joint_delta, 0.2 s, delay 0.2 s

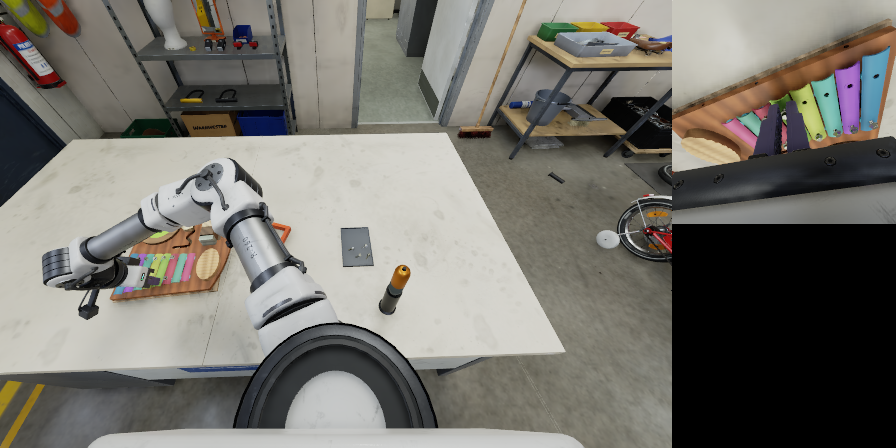R joints -25 93 -111 85 -103 77 -63, 545 510 45, 32 -2 -95, 6 100 0, 8. Torso joints 660. Base. Head 0 52. Camera 245 0 685, 62 0 -79, 0 -100 0

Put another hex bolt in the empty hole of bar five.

R502500499502497498502509 B500500500 E500500
